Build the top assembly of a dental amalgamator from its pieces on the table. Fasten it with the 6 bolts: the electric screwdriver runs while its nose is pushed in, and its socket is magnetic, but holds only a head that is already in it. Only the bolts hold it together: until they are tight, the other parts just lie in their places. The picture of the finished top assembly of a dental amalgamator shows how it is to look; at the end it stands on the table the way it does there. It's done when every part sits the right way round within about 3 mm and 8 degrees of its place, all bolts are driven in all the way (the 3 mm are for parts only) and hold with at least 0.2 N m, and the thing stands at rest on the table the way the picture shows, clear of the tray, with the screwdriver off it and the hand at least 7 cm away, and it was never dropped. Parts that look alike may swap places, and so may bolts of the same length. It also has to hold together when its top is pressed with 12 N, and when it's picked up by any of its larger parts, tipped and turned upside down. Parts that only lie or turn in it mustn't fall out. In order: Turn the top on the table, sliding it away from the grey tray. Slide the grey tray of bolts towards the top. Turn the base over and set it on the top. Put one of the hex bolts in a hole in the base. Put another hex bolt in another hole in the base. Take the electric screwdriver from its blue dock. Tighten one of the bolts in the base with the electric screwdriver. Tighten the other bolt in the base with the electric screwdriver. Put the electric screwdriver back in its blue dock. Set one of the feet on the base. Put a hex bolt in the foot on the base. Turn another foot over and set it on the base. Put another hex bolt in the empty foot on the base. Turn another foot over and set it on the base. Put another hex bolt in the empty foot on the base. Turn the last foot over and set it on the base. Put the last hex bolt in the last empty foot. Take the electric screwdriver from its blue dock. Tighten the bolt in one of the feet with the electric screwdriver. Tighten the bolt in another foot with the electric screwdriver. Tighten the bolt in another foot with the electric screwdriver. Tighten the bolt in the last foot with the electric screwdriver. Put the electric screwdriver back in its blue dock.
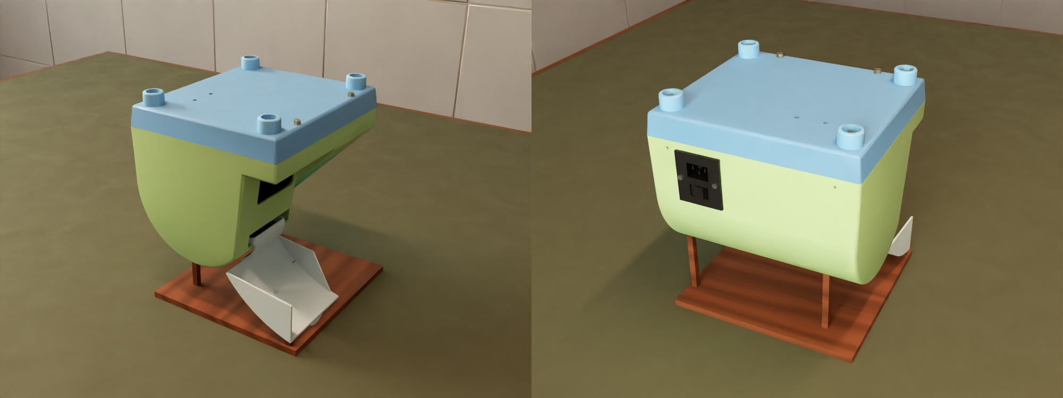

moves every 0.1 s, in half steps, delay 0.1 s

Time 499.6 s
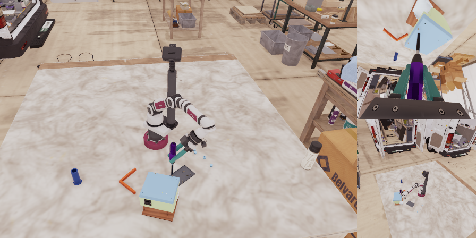C538 R498736472430569482526500403030

hold
hold
hold
hold
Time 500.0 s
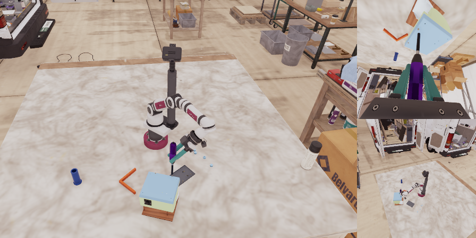C538 R498736472430569482526500403030

hold
hold
hold
hold
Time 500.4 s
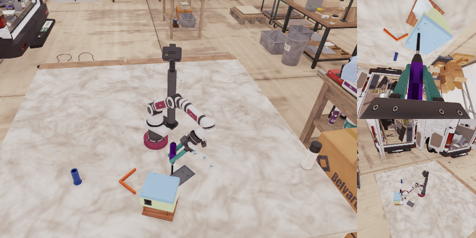C538 R498736472430569482526500403030

hold
hold
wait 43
R499504503
R498514505
